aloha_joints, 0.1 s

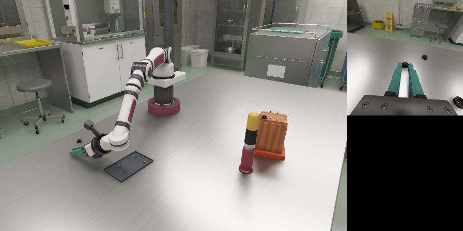R joints 67 85 45 -91 100 -78, -8 -522 15, -88 -13 -45, -14 99 0, 17. Camera 745 -935 530, -53 73 -43, 81 59 0
[1.172, 1.492, 0.788, -1.591, 1.745, -1.368, 0.21]

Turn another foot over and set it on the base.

[1.172, 1.492, 0.789, -1.591, 1.745, -1.367, 0.35]
